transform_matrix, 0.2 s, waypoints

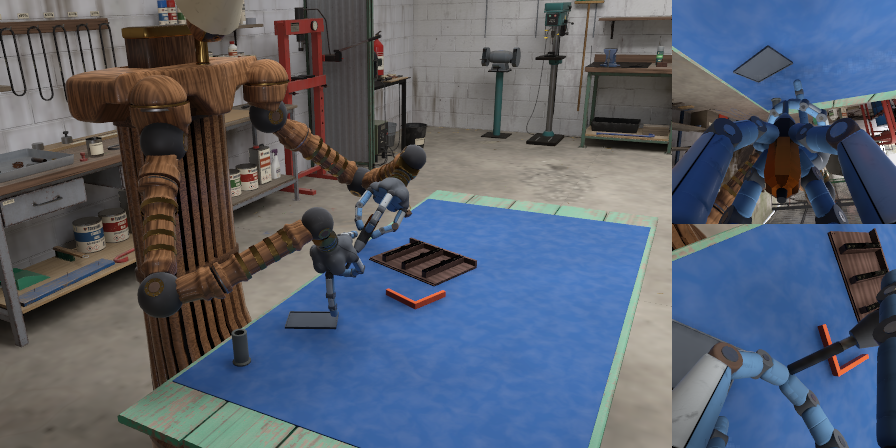R 524 -39 139, -11 63 -77, 99 17 0, 0, tips 0 -7 162, 131 0 170, -1 8 162, -119 0 176. L 543 82 239, -16 -77 -61, 84 22 -50, 24, tips 0 21 179, 21 0 178, 0 -23 179, -21 0 178. Base. Camera 1338 -1448 866, -48 81 -33, 87 50 -3
right matrix: -0.134 0.985 -0.108 0.524 0.755 0.172 0.633 -0.039 0.642 0.003 -0.766 0.139; gripper: 0.000; thumb: 0.000 -0.007 0.162; index: 0.131 0.000 0.170; middle: -0.001 0.008 0.162; ring: -0.119 0.000 0.176
left matrix: -0.522 0.838 -0.160 0.543 0.592 0.221 -0.775 0.082 -0.613 -0.499 -0.612 0.239; gripper: 0.024; thumb: 0.000 0.021 0.179; index: 0.021 0.000 0.178; middle: 0.000 -0.023 0.179; ring: -0.021 0.000 0.178
base: 0.000 0.000 0.000

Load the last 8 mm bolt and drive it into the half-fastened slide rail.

right matrix: -0.134 0.985 -0.109 0.524 0.755 0.172 0.633 -0.038 0.642 0.003 -0.767 0.138; thumb: 0.000 -0.004 0.161; index: 0.131 0.000 0.169; middle: 0.000 0.003 0.159
left matrix: -0.277 0.946 -0.169 0.543 0.638 0.049 -0.769 0.081 -0.719 -0.321 -0.617 0.239; gripper: 0.009; thumb: 0.003 -0.006 0.162; index: -0.009 0.001 0.159; middle: -0.001 0.016 0.152; ring: 0.006 -0.001 0.161
